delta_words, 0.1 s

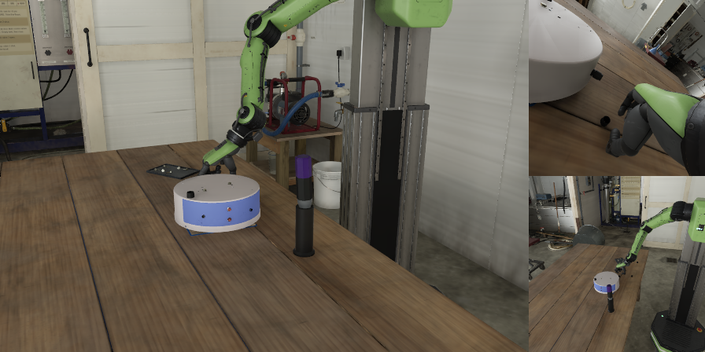R -136 487 1408, 0 100 -1, -96 -1 -27, 17, tips 17 24 106, 17 69 108, 6 44 75, -10 40 66. Base. Camera 508, 0 31 95, 100 1 0

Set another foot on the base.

R right 2 down 14 near 12 tipaway 0 open 1t500500500i500500500m500500500r500500500 B500500500
